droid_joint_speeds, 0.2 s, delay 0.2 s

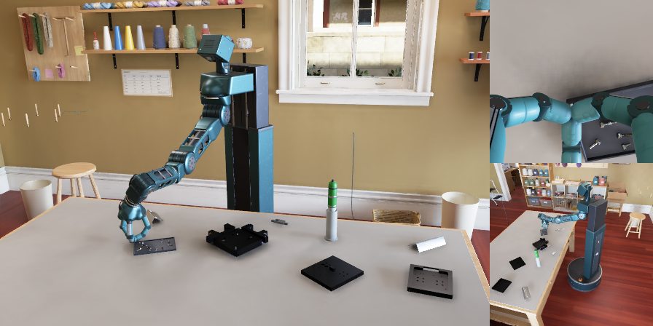R joints -22 62 35 -40 -102 -88, 634 150 774, 0 0 -100, -22 98 0, 1, tips 0 -9 135, 7 4 137, -7 4 136. Torso joints 499. Base. Camera 1413 1521 1548, -67 -68 -30, -70 71 -3

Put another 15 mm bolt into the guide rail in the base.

[-0.01, 0.04, -0.01, 0.00, -0.03, -0.01, 1.00, 0.000, 0.000, 0.000, 0.000, 0.000, 0.000, 0.000, 0.000, 0.000, 0.000, 0.000, 0.000, 0.00]
